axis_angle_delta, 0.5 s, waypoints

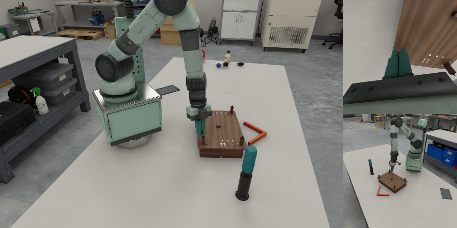R 248 235 106, 17 3 -99, 10 99 4, 6. Camera 920 -245 697, -76 39 -52, 46 89 -2

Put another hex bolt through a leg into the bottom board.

position: 0.5 0.0 -1.5; rotation: 0.36 -0.92 0.14 0.2; gripper: 0.0
